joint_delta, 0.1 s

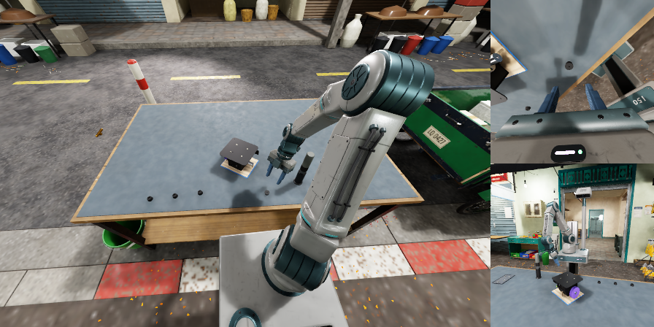R joints 36 29 27 125 1 47 -140, 399 -29 130, -25 28 -93, -77 -63 2, 52. Torso joints 511. Base. Camera -1 143 757, 62 -6 -78, -10 -99 0

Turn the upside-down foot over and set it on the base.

R484556496506480454490500
